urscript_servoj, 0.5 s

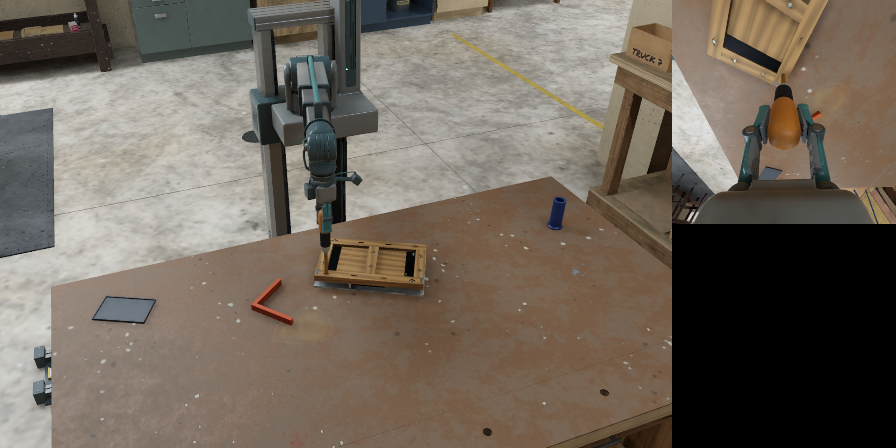R joints 14 96 124 124 0 -96 74, 735 -165 218, 1 -1 -100, 100 4 1, 34. Torso joints 640. Base. Camera 2134 -567 1209, -79 25 -56, 31 95 -2
servoj([0.2364, 1.6776, 0.124, 0.124, -0.0021, -1.6719, 1.2960])
rq_move(164)
set_torso([0.640])
set_base([0.000, 0.000, 0.0000])

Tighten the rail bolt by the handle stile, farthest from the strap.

servoj([0.2448, 1.7148, 0.109, 0.109, -0.0005, -1.7072, 1.2883])
rq_move(255)
